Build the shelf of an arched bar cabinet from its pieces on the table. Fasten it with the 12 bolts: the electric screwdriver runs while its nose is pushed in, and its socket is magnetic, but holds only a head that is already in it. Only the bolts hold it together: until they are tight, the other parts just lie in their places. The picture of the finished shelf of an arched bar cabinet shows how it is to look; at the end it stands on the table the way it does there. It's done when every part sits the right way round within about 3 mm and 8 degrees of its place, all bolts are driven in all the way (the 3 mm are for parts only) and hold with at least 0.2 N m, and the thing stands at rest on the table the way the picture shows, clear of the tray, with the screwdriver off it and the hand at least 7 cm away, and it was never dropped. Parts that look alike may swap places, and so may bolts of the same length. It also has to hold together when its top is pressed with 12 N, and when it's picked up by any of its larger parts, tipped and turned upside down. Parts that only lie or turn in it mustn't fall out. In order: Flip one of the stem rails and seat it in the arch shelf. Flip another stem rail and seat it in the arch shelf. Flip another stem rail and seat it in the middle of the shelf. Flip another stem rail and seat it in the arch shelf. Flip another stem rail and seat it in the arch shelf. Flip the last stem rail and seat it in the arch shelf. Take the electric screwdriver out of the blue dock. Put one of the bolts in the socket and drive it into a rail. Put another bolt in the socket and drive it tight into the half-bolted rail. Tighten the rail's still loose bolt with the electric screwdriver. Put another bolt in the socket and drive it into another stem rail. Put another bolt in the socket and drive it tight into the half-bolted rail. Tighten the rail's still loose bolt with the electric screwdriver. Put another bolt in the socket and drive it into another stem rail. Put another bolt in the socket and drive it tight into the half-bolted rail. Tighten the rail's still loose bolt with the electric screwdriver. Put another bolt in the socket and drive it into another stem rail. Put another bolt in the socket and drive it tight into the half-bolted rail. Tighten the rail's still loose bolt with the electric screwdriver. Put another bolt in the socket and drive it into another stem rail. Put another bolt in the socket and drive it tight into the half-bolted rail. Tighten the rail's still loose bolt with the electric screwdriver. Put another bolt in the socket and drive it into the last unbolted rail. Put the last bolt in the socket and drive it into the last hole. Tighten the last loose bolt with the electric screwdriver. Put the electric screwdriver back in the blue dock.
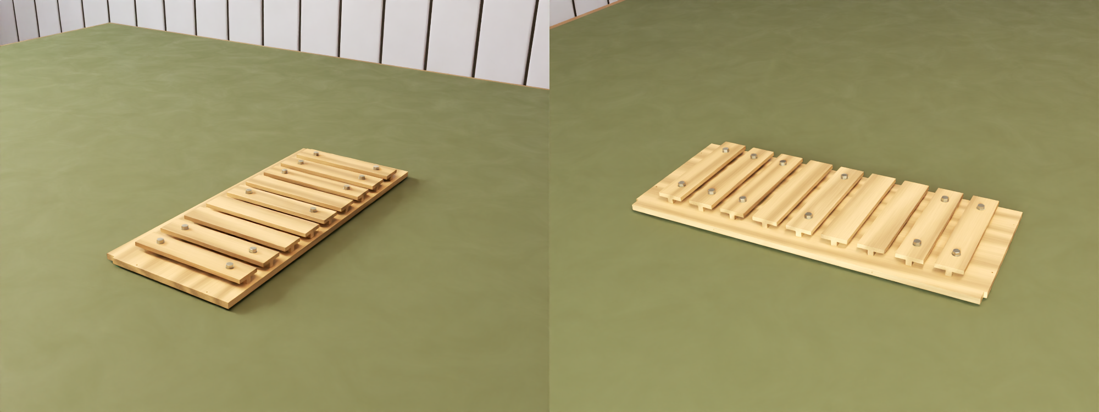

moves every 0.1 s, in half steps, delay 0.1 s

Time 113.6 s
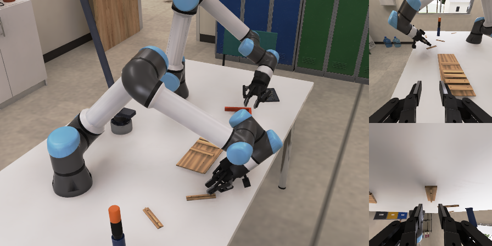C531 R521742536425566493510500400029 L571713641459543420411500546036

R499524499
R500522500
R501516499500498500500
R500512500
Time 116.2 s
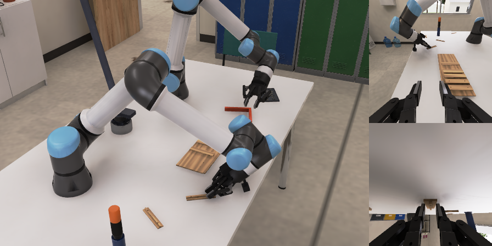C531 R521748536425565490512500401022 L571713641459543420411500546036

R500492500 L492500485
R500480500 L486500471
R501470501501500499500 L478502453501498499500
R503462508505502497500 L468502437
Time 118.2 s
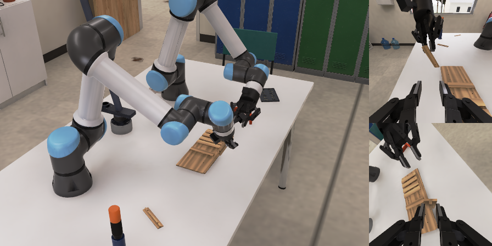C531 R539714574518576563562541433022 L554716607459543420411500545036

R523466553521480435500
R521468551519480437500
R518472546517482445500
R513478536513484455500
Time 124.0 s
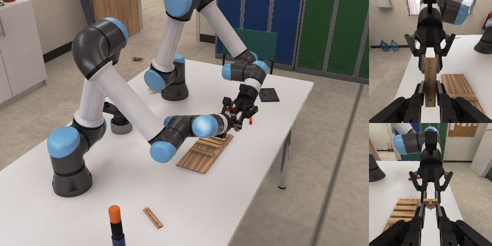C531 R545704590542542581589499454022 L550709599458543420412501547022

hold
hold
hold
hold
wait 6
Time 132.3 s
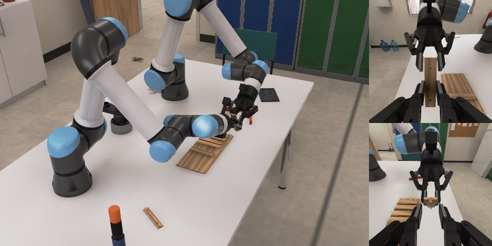C531 R545703589542542581589499455034 L550709599458544420412502547022

R472498459501508517511 L487508515509512478500
R463504445500516530500 L477516514515520468500
R457512437499522543500 L470524513519528461500
R452520433501528552500 L465528512520534456500
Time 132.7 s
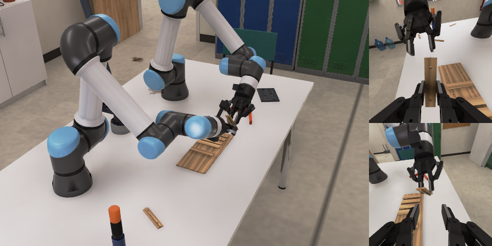C531 R538704579542548577584513447045 L546711602459557429419514557022

R449526431502530558500 L461530511522538455500
R445530429501532562500 L458530511522544455500
R442532429502534564500 L458532511522548455500
R444530428501534562500 L458534511523550456500
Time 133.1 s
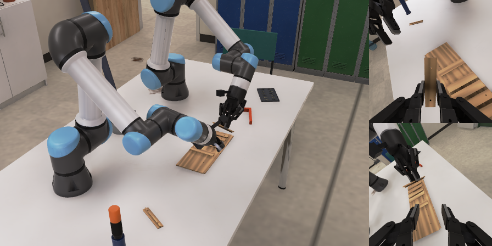C531 R526709564535562570556546431045 L538718605463579450448527581022

R445530427501532562500 L461532511522552458500
R445528429501530562500 L462532509520554459500
R442530429499530561500 L462532509521556462500
R438530428499532561500 L461532511521558462500
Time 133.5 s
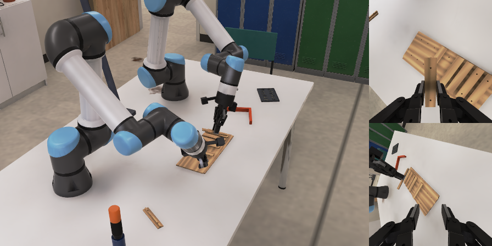C531 R514716549521573564512563424045 L529725607476594476493523597022

R438528428500532559500 L462532509522556463500
R442528429500530559500 L466536507518552468500
R445528429498528560500 L473540506516542474500
R445528429498526560500 L483540504510530482500
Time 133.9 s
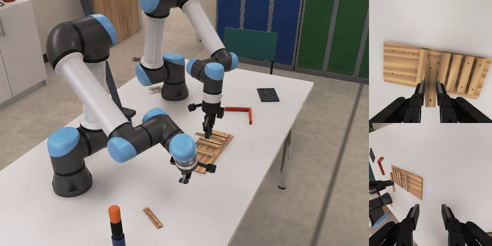C531 R501722534504578563467560427045 L522733609495600496536506593022

R444528428499524558500 L489534503507518490500
R442530427496524558500 L495528503
R442530427495522557500 L497520500501502499500
R445530429496520555500
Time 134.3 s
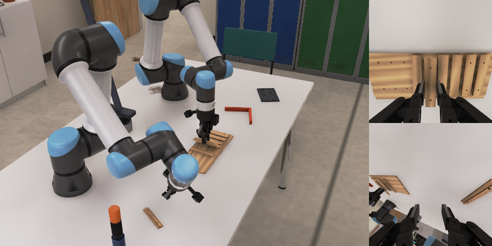C531 R488728519484576563432538437045 L520739610501600500547499588022

R448532432494516554500
R456538442495512547500
R466540454496510537500
R477540469496506526500
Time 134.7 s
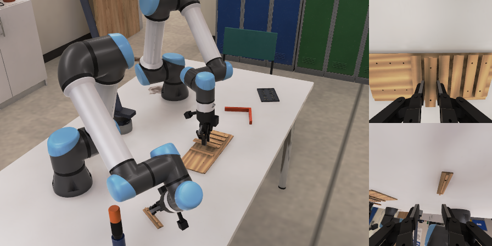C531 R478735505466568565416509446045 L520740610501600500547499588022

R486536482497502516500
R491528492
R497518497
R500508500
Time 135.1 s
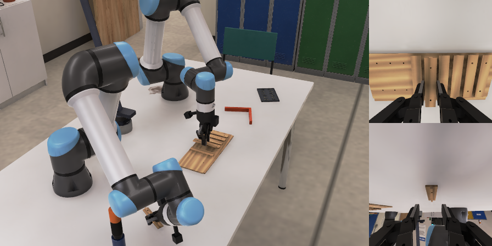C531 R474742502461565565415501448045 L520740610501600500547499588022

hold
hold
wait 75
R499504499500500500485 L500504500
R497514497500496500500 L500508500
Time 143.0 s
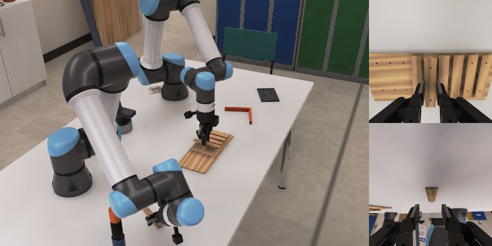C531 R475743502461566564415500448045 L520740610501600500547499588022

R497520497 L500514500
R499520499500496500500 L500518500
R500518500 L500518500
R500514500 L500514500
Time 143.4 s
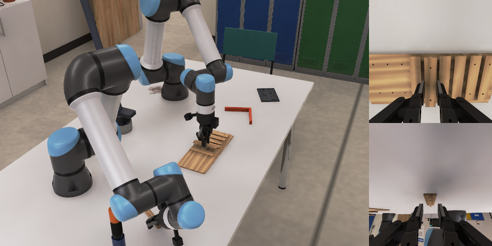C531 R474746502459565564416500446030 L520743610501600501547499588022

R499508501 L500510500500498500500
L500506500
L500504500
hold
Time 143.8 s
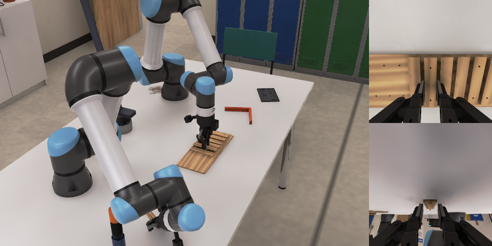C531 R474748502459566563416500445030 L520745610501600500546499589022

R500500500500500500489 L500502500500500500514
L500502500500500500504
hold
hold
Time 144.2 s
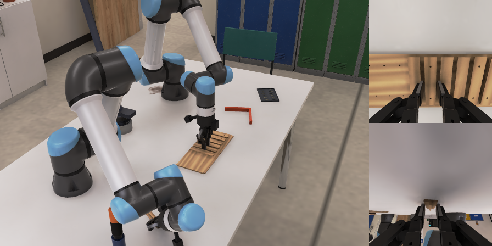C531 R474748502459566563416500445022 L520745610501600500546499589024

R500500500500500500495
hold
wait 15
R500494500 L500500500
R501486501 L499496499
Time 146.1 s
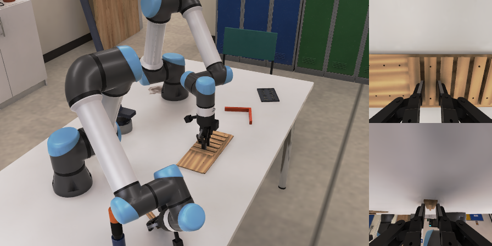C531 R474748502459566563416500445022 L520745610501600500546499589026

R503474503 L499484499
R504466504501498499500 L500470500499498501500
R512460514501496490500 L504460501496492504500
R521456530502494480500 L513456501495482512510
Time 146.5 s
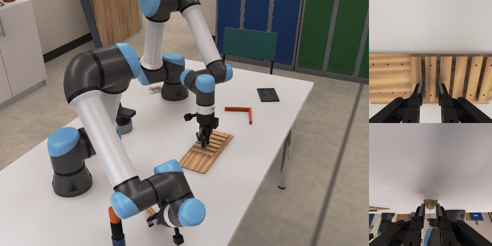C531 R475743502459566563417501445022 L520742610501600500546500589026

R534458546503492470500 L523458502493470520500
R546466560503488460500 L533464502489458528500
R558470571504484450500 L538470502486450533500
R562474575504480445500 L544476502484446536500
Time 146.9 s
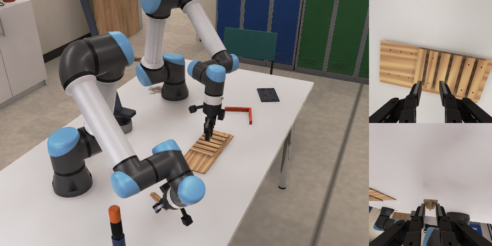C531 R482734512469573561423519439022 L524733610488599493525510596036

R562472577503478443500 L545476503482442541500
R562472577501476442500 L545476503482444541500
R565472577502474440500 L547476502482446541500
R565474577502472440500 L545474500482446541500
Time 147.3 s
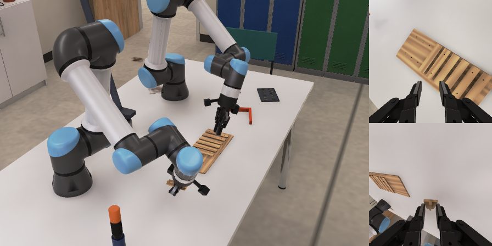C531 R496728528490580559449547428022 L534728610468591472480522595036

R562474580502472440500 L545474503481448542500
R558474582501470439500 L545474503480452544500
R558472579501468439500 L545476503480454544500
R562470577501466439500 L545476503480456544500
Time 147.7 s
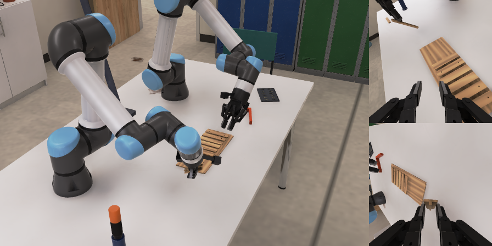C531 R509723545512580559490560421022 L543722611458574447439520576036

R562468577501466439500 L541480499480462541500
R561468579502466438500 L535484494481468536500
R562466580501466436500 L522490487483476531500
R562468580501464436500 L510498482488484522500
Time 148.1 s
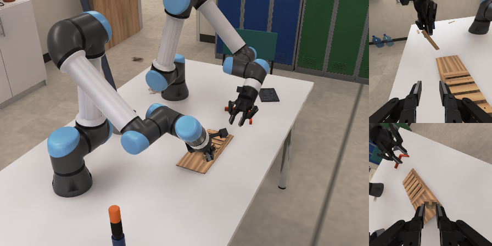C531 R523715562529571564537553424022 L552717610458552426415507553036

R562468580501464436500 L502504483494490513500
R562470577504464436500 L495508485
R555472571502468440500 L494506489
R547476561504472447500
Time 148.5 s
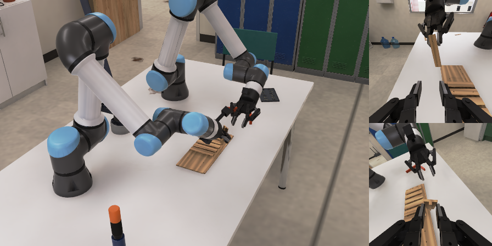C531 R536708579540556573575526439022 L553717607459544420411499545036

R535482545503478460500
R524490530503486473500 L500500500
R515496516501494484500
hold
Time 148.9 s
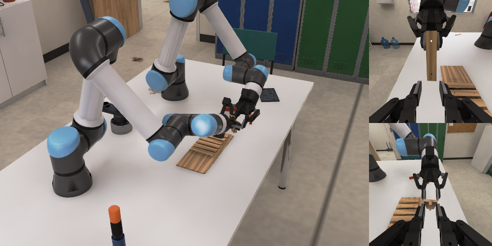C531 R544704590541543580589501454022 L553718606459543420411500545036

R500502500501500499500
hold
hold
hold
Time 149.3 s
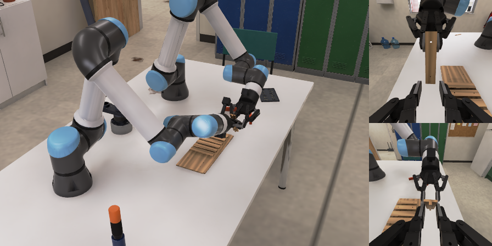C531 R545704591542542581589499454022 L553718606459543420411500545036

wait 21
L499498499499500501494
L497494495
L497486489
L493476483500502497500
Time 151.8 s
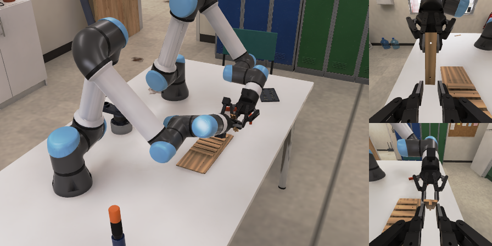C531 R545704591542542581589499454022 L553717606459543420411499545030

L490468481
L489468479
L489472479
L492482482499502501500
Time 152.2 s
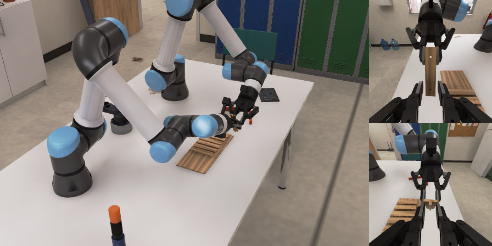C531 R545704591542542581589499454022 L551711602459543420411500546030

L494492486
L495500490
L497502495
hold
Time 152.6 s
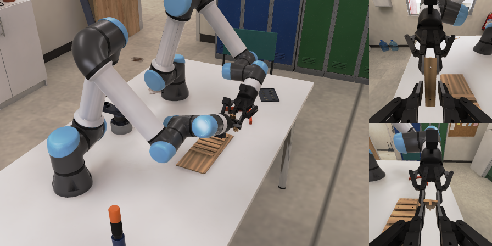C531 R545704591542542581589499454022 L549709599457543420412500547030

hold
hold
hold
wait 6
L500500500500500500488
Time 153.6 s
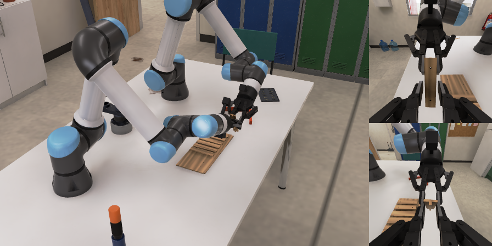C531 R545704591542542581589499454022 L549709598458542420412500547030

hold
hold
hold
L500500500500500500495
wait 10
R500500500500498500514
R500500500500498500512
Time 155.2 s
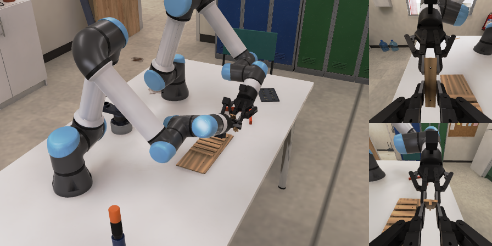C531 R545704591542542581589499455022 L549709598458542420412500547022

R500500500500500500500
hold
R500500500
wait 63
R498498496
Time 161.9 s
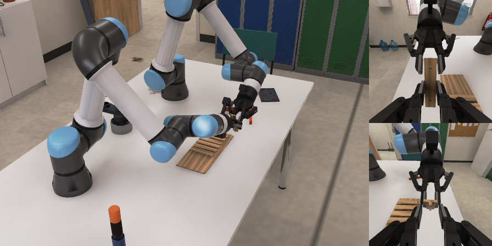C531 R545704591542542581589499455034 L549709598458542420412500547022

R495494490 L502496504501500499500
R490492478500502503500 L499498507503502494500
R485494463502506510500 L493502510508506488500
R477496445502514518511 L483510507513514482500
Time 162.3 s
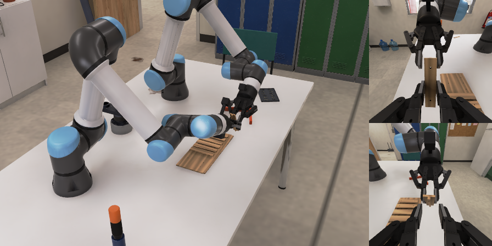C531 R543703587542542580589500454034 L549709599458545421412502548022

R469502429506522529500 L473516503520522475500
R464510417509528538500 L463524499524528468500
R464520406512534546500 L459528495525534463500
R465524401513538552500 L457530494525538463500
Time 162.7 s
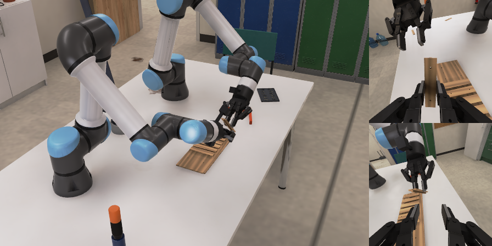C531 R536704571546547575576523440045 L542713600456563436424511563022

R468526398514540553500 L456530493526542462500
R468522398516542552500 L456530493526544462500
R466522400516542552500 L457528494525546463500
R465524401517540550500 L459528492524550465500
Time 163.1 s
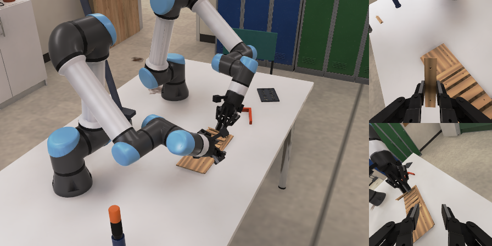C531 R529709549548556568541554426045 L533720599461584463452516586022

R466526400518540549500 L460528494522552466500
R466528397520542550500 L460528494524554465500
R465526399520540550500 L459528492522554466500
R465526396521540548500 L457530491522556466500
